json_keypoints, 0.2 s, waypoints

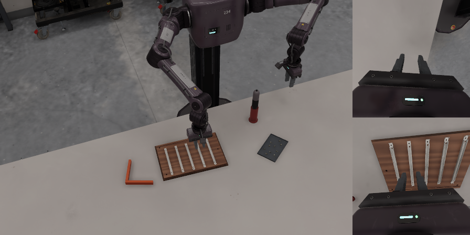R 592 -269 842, 0 0 -100, -5 -100 0, 26. L 400 288 904, 0 0 -100, -100 0 0, 36. Base. Camera 1673 -598 2324, -65 14 -75, 28 96 -7
{"right": {"points": [591.9, -268.9, 961.9, 593.1, -245.7, 842.0, 590.8, -291.7, 841.9]}, "left": {"points": [400.4, 288.0, 1024.0, 372.0, 287.8, 904.1, 428.3, 287.9, 904.0]}, "base": [0.0, 0.0, 0.000]}

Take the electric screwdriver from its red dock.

{"right": {"points": [592.1, -269.1, 977.1, 593.3, -245.9, 857.1, 591.0, -291.9, 857.0]}, "left": {"points": [400.3, 287.8, 1040.2, 371.9, 287.6, 920.2, 428.3, 287.6, 920.1]}, "base": [0.0, 0.1, 0.000]}
